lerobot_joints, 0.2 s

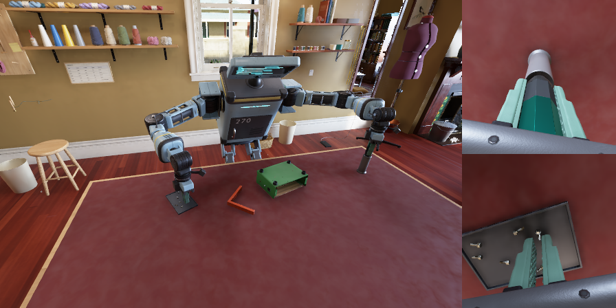R joints 102 65 -82 91 -99 82 -83, 518 -436 26, 0 -2 -100, 95 33 0, 9. L joints 113 76 -80 86 -92 94 -117, 487 544 132, -1 0 -100, 80 -59 -1, 31. Torso joints 361. Base. Camera 1260 -399 688, -84 20 -51, 23 97 0
{"right_j1.pos": 101.8, "right_j2.pos": 64.8, "right_j3.pos": -81.8, "right_j4.pos": 91.2, "right_j5.pos": -99.0, "right_j6.pos": 81.9, "right_j7.pos": -82.5, "right_grip.pos": 8, "left_j1.pos": 113.5, "left_j2.pos": 75.6, "left_j3.pos": -80.0, "left_j4.pos": 85.8, "left_j5.pos": -92.1, "left_j6.pos": 93.6, "left_j7.pos": -116.6, "left_grip.pos": 28, "t1.pos": 361.2, "forward.pos": 0.0, "left.pos": 0.0, "turn_left.pos": 0.0}

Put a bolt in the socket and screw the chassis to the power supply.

{"right_j1.pos": 101.2, "right_j2.pos": 64.4, "right_j3.pos": -82.0, "right_j4.pos": 90.7, "right_j5.pos": -99.4, "right_j6.pos": 81.1, "right_j7.pos": -82.6, "right_grip.pos": 9, "left_j1.pos": 113.3, "left_j2.pos": 75.6, "left_j3.pos": -80.1, "left_j4.pos": 85.7, "left_j5.pos": -92.0, "left_j6.pos": 93.3, "left_j7.pos": -116.7, "left_grip.pos": 14, "t1.pos": 361.1, "forward.pos": 0.0, "left.pos": -0.2, "turn_left.pos": 0.0}
